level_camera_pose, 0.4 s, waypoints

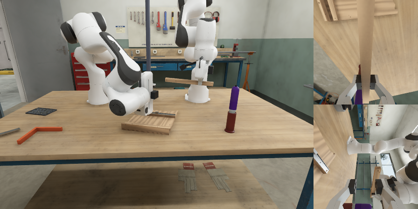R -18 238 885, 46 0 89, 0 -100 0, 35. L 215 197 886, -2 100 2, 35 -1 94, 13. Camera 1186, 0 33 94, 100 0 0
R496560471546500589500400500035 L554549472498600502535499594013

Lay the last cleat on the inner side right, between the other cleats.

R495560471 L532557470500600501545500589000
